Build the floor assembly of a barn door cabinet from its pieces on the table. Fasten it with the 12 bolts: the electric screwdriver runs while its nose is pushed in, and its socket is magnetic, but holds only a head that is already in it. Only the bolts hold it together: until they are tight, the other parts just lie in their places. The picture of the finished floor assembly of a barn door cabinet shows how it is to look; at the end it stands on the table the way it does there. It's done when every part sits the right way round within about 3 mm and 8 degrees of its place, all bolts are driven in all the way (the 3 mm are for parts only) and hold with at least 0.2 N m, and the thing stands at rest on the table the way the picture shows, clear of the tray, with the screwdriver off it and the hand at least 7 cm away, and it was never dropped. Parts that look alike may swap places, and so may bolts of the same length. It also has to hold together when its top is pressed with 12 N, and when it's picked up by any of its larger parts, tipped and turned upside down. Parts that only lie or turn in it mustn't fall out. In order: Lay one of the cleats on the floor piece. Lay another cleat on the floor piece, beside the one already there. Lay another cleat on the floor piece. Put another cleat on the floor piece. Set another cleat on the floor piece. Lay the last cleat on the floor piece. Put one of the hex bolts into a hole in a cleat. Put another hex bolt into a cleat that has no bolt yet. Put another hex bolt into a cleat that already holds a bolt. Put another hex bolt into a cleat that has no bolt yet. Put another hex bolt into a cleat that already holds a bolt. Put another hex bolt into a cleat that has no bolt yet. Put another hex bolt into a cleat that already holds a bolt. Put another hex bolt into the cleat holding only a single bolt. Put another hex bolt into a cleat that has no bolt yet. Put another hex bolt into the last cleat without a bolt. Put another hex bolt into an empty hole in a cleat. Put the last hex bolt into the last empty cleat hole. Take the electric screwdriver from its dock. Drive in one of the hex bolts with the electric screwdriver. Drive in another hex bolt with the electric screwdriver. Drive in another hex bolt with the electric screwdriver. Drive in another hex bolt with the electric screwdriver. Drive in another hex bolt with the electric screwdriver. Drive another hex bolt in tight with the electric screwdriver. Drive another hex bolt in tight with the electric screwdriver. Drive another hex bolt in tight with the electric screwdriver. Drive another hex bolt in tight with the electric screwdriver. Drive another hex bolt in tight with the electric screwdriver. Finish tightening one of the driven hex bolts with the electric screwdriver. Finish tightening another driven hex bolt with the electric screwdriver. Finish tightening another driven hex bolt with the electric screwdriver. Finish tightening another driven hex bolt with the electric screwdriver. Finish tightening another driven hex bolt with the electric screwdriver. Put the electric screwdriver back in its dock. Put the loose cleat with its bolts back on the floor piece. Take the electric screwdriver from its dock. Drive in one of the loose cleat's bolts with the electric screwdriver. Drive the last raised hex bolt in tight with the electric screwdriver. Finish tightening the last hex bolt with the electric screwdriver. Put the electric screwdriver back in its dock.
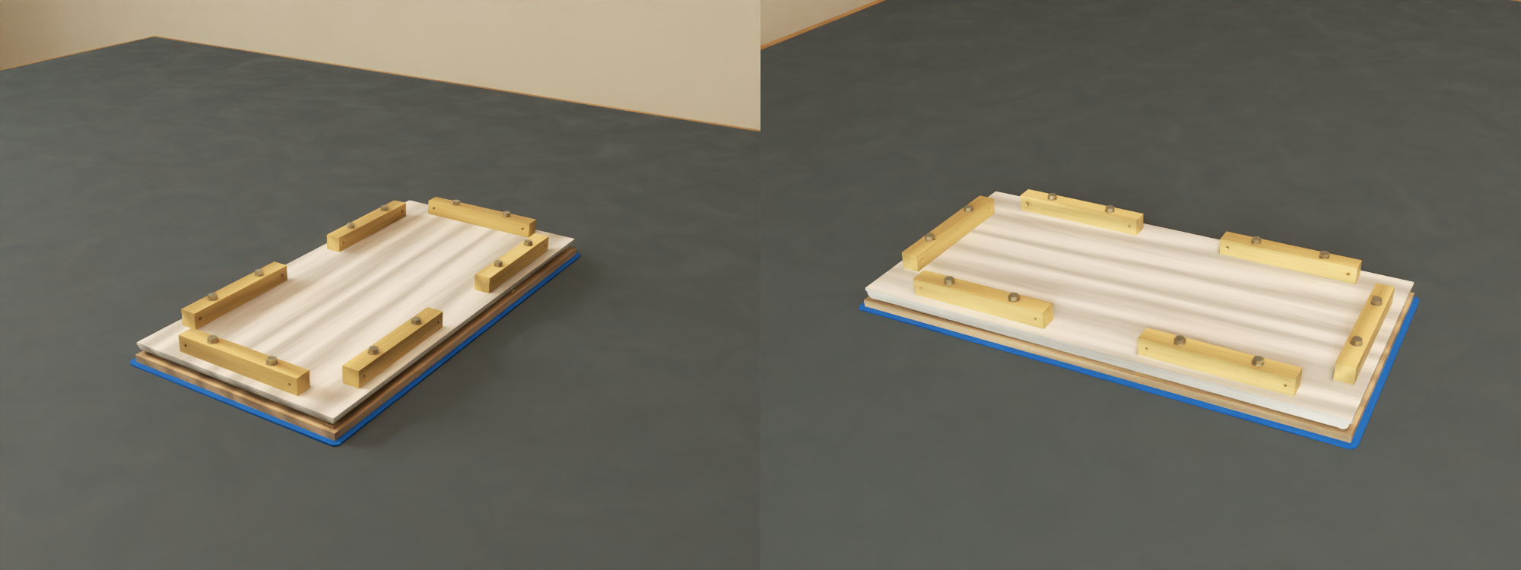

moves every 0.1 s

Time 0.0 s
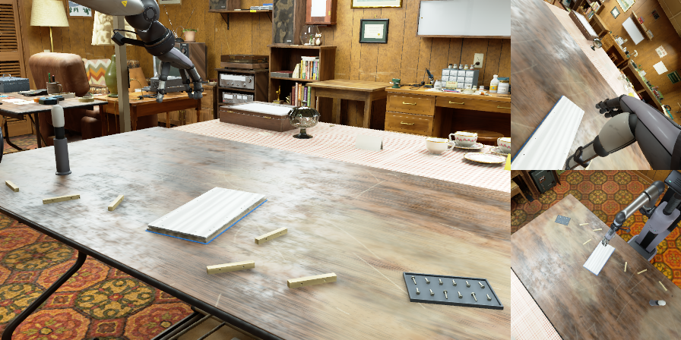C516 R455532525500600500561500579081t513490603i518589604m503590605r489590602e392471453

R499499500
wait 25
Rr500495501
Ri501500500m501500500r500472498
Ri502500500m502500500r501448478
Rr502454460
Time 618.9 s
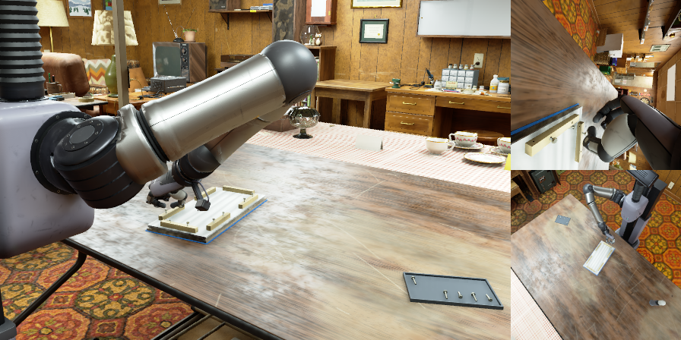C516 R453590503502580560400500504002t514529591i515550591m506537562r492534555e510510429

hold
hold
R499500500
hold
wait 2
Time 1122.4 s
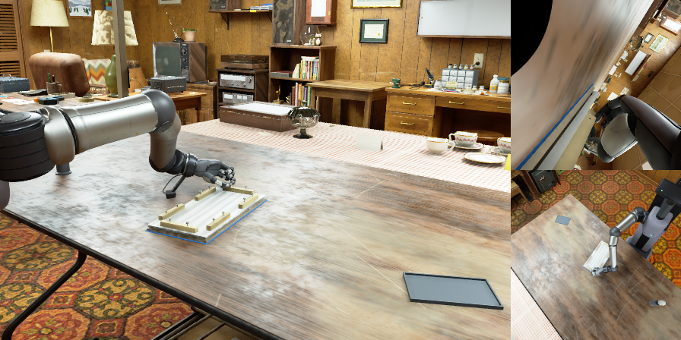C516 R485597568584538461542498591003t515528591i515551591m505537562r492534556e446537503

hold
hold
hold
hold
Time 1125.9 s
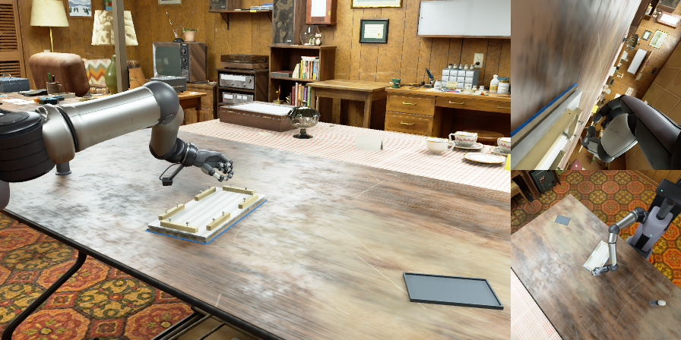C516 R483593569578552465543497590003t515528591i515551591m505537563r492534556e449532500

R498477499509502520500e518485478
R499478499509502521500
R499479499509502521500
R500482499509502521500
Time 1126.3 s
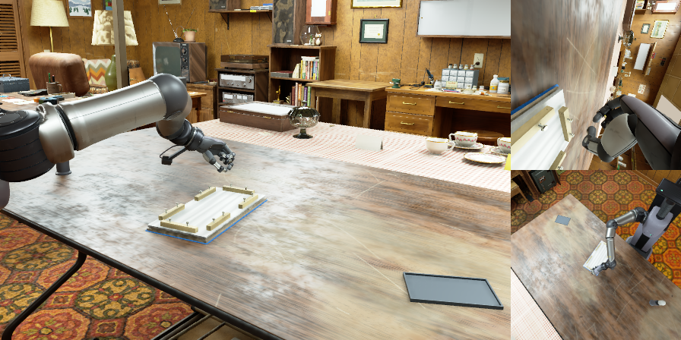C516 R482587569564571469545498589003t515528591i515551591m505537563r492534556e454528493

R500483500509502520500
R500484500508502519500
R500487500506502515500
R500490499504501511500
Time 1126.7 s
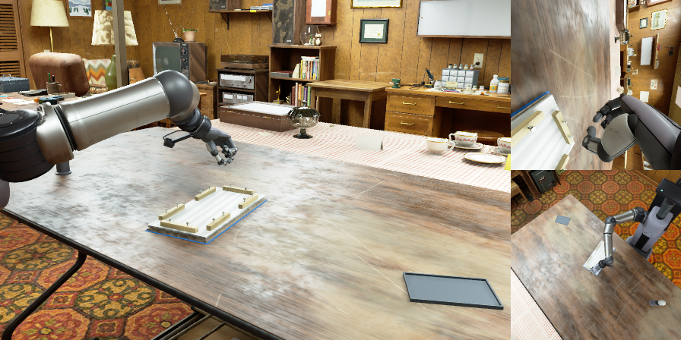C516 R482583569548584474548500588003t515528591i515551591m505537563r492534556e458526488

hold
hold
R499498500
hold
hold
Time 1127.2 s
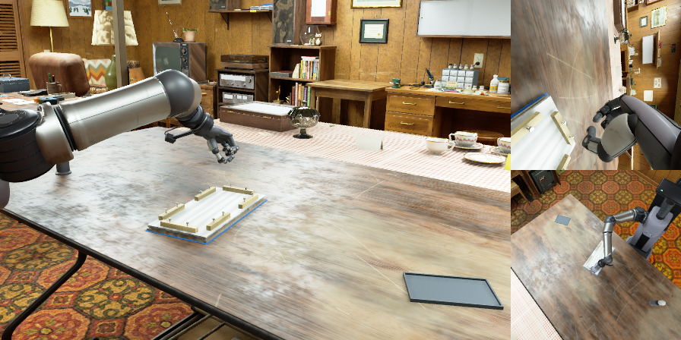C516 R482582569545586475548500588003t515528591i515551591m505537563r492534556e458525486

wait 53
R498498500
R498493500
R498485500e501489499
R499475500e502478499
R499467499e502468500
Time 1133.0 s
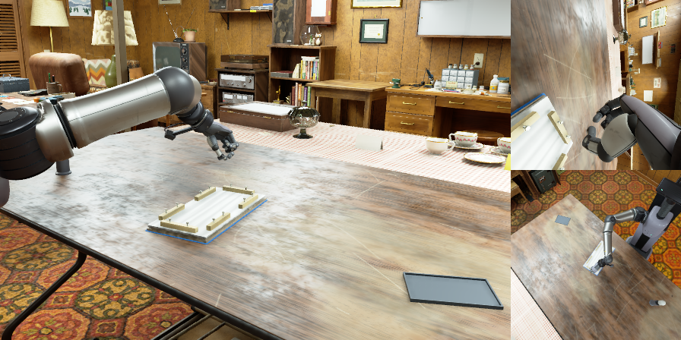C516 R482579569545586475548500588003t515528591i515551591m505537563r492534556e458523486

R499461499e502461500
R499459499e502458500
R499458500e502458501
R499462500e503462501
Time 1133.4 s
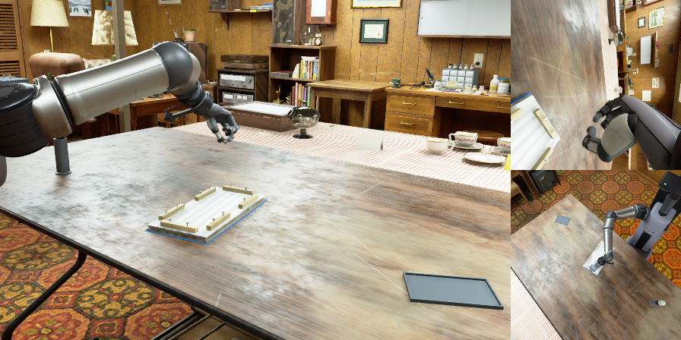C516 R482567569545586475548500588003t515528591i515551591m505537563r492534556e458511486

R498468500e503468501
R498478500e504477501
hold
hold
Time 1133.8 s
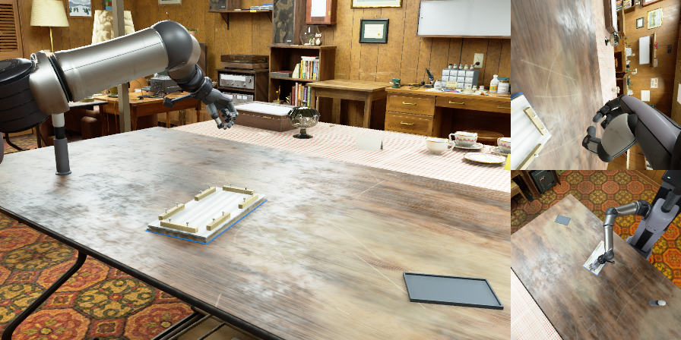C516 R482559569545586475548500588003t515528591i515551591m505537563r492534556e458503486

hold
hold
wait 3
R498498500
R494500501499497501500
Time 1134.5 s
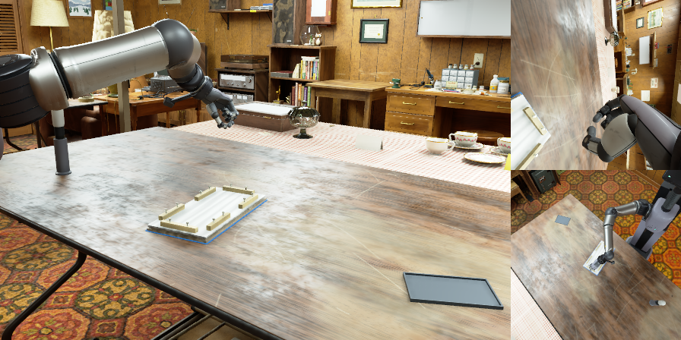C516 R482559569545586475548500588003t515528591i515551591m505537563r492534556e458502486

R484503505498492503500
R469507510496484505500e496496504
R452512514494475507500
R434516516492465509500e490490508
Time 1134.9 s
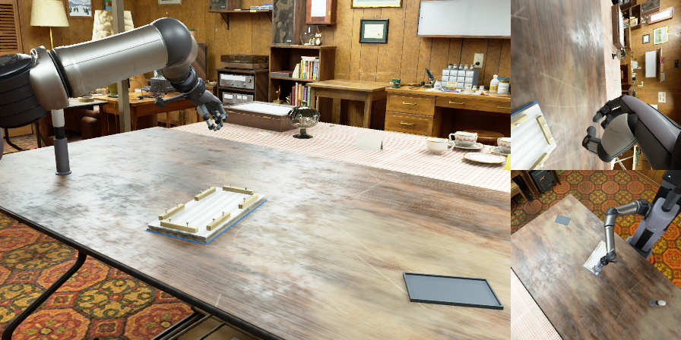C516 R472561572544587479531507595003t515528591i515551591m505537563r492534556e458502487

R416520515492457511500e488487510
R402521511493450513500e485484511
R389522505495445514500e483483512
R381520498498441515500e481483513
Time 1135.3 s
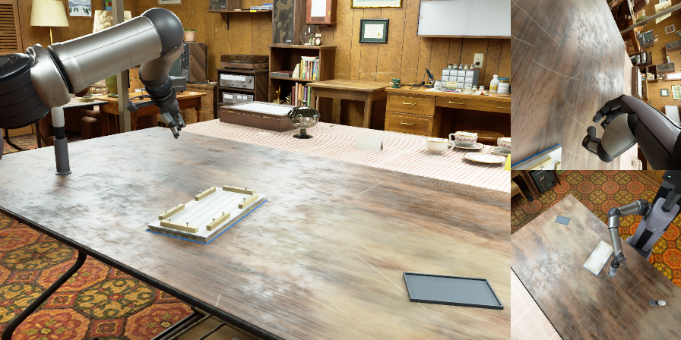C516 R442568577539592495477515596003t515528591i515551591m505537563r492534556e453497491

R377517490502441516500e478481514
R379514482508444516500e476480514
R387509477513449515500e474479513
R400506474519457513500
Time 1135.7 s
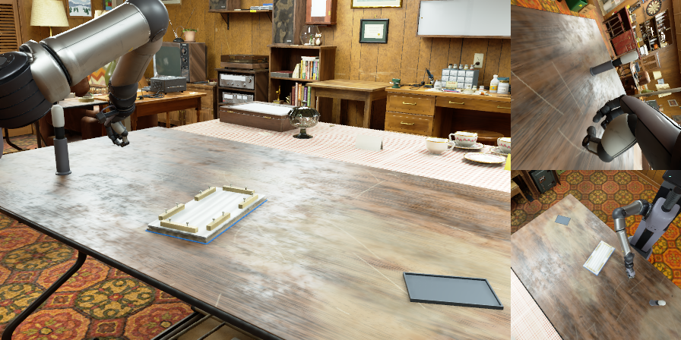C516 R405573573519596520425501566003t515528591i515551591m505537563r492534556e446491495

R418502474523466510500e471480510
R439501477527476505500e471481509
R462501482529486498500e471482507
R488501487531496490500e470483507
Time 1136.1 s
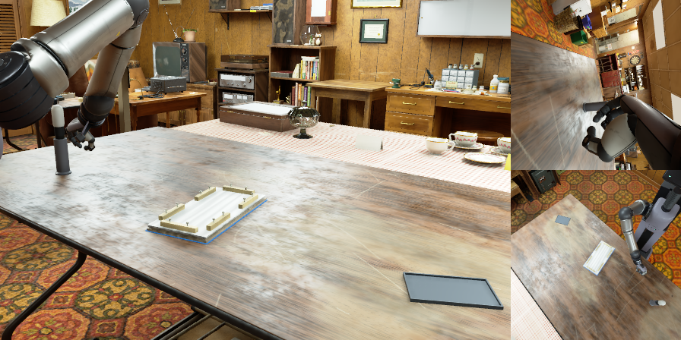C516 R385573568505587550411482541003t515528591i515551591m505537563r492534556e436484498

R510501490530504481500e470483505
R530499491529509474500e470484504
R545497489526513467500e470485503
R555494486523515462500e471486502
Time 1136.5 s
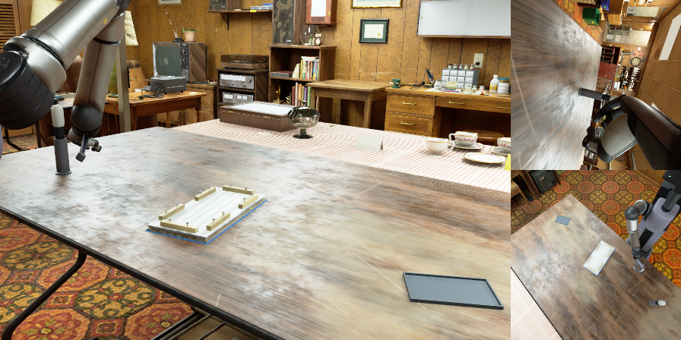C516 R395573565531563571411493545003t515528591i515551591m505537563r492534556e427479500

R559490483519516460500e473488501
R558487481515516460500e476490501
R553484480511515463500e479492500
R544484481508513468500e482494500
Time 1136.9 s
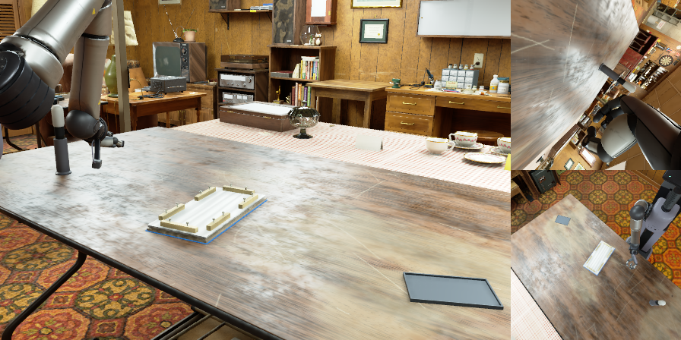C516 R411569560559536572420516558003t515528591i515551591m505537563r492534556e420476500

R533486485505510475500
R521490489503507483500e490498501
R511494494502504490500
hold
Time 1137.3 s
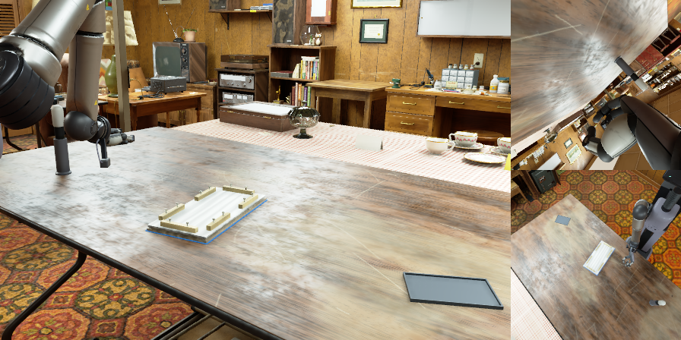C516 R421564556572517567431531566003t515528591i515551591m505537563r492534556e416474500

hold
hold
hold
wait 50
B500502500
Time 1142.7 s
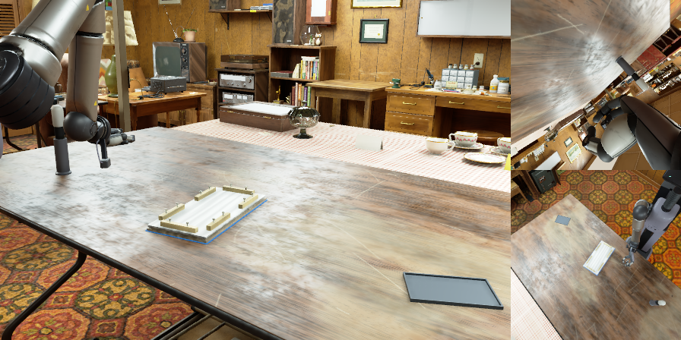C516 R421564556573516567432531566003t515528591i515551591m505537563r492534556e416474500

B500508498
B499517495
B498528492
B498538490
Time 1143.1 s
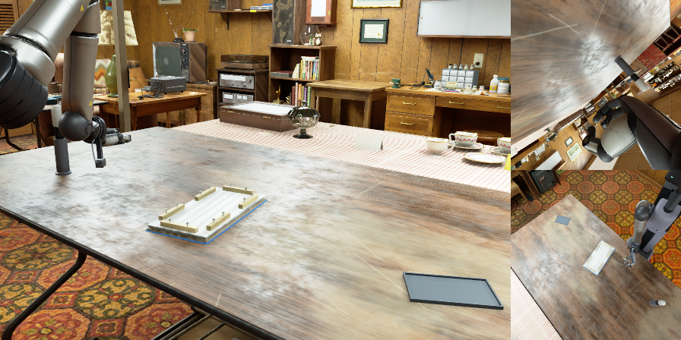C516 R417564557573516566433531567003t515528591i515551591m505537563r492534556e411474502

B498547488
B498554485
B498560483
B498565482
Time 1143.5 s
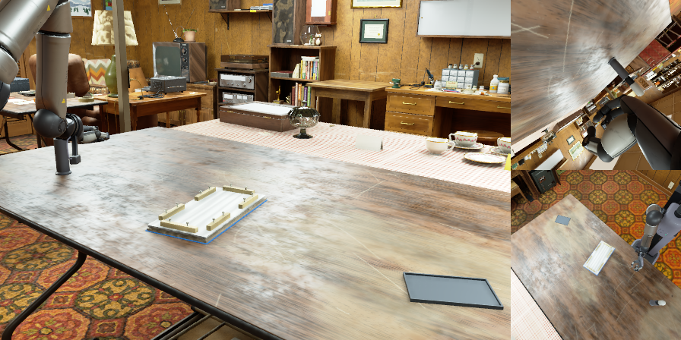C516 R401564564576516563435531570003t515528591i515551591m505537563r492534556e393474509

B497569482
B497572481
B497573480
B498572480
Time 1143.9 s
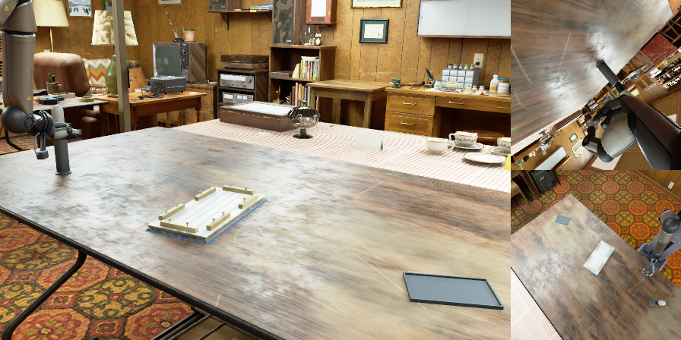C516 R383564572579516559439531573003t515528591i515551591m505537563r492534556e370474518

B497570481
B497566482
B498561483
B498555485
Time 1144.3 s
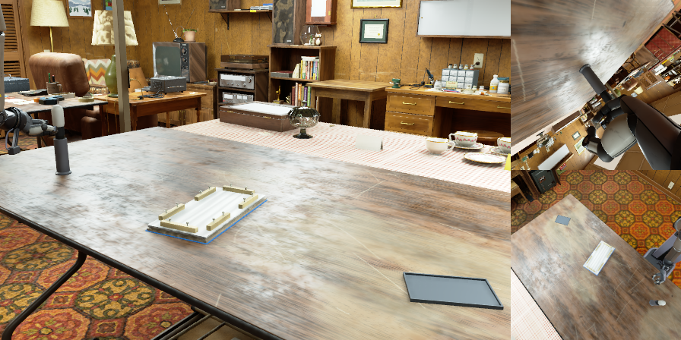C516 R361564583582516554443531576003t515528591i515551591m505537563r492534556e348474529

B498547487
B498539490
B499529492
B499519495
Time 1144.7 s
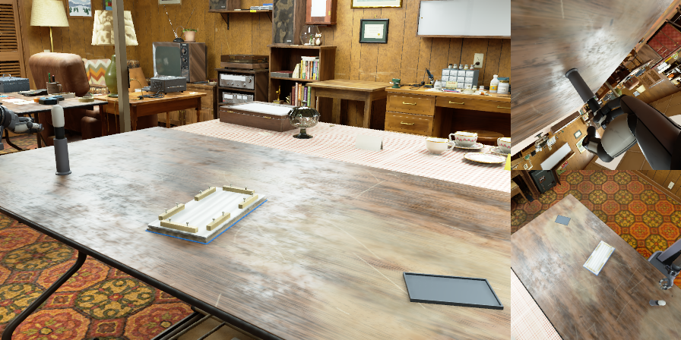C516 R350564590584516552446531578003t515528591i515551591m505537563r492534556e335474536

B500509498
hold
hold
hold
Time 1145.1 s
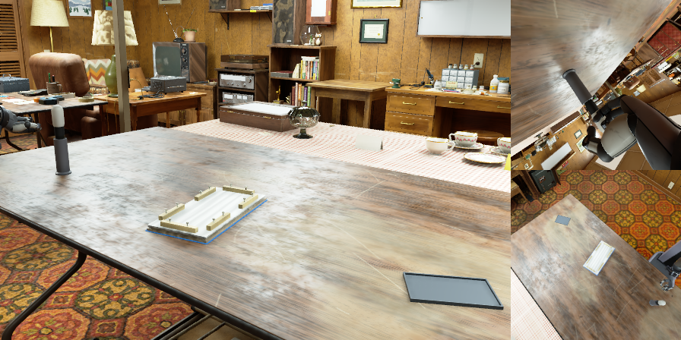C516 R349564591584516551446531578003t515528591i515551591m505537563r492534556e333474537

hold
hold
hold
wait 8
Rt500497503i499504505m500499503
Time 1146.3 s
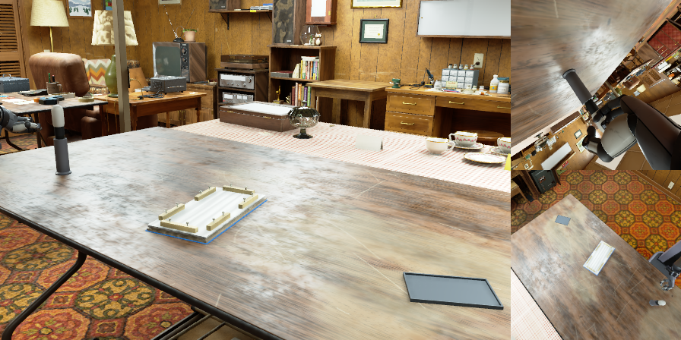C516 R349564591584516552446531578003t515528591i515551591m505537563r492534556e333474537

Rt500487511i499516513m499501517r499498511
Rt500475514i500529513m498518535r498506532
Rt500468509i502529507m498546537r497537545
Rt499475503i504522500m499545524r498552534
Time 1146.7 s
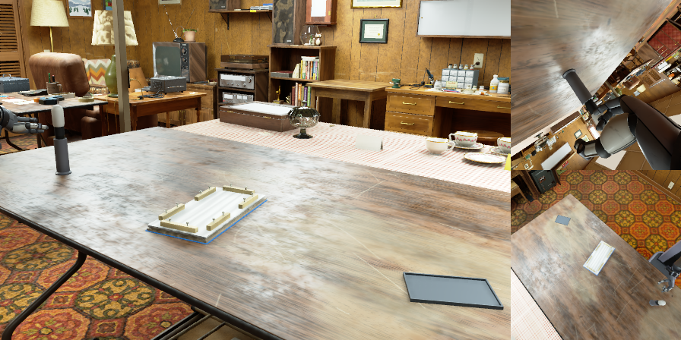C516 R349564591584516552446531578049t515505605i515579606m503554598r490541589e333474537

Rt498486499m500531507r498544514
Rt498493498m500516500r501521501
Rt499497499r501512498
hold
